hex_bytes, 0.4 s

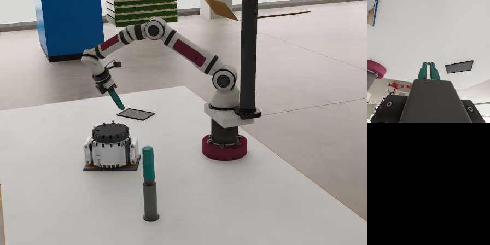R -269 668 1911, 37 89 26, -56 -1 83, 8. Camera 1561, -1 36 93, 100 2 0

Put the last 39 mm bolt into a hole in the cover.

9144C75FD8AFB049C3FFA
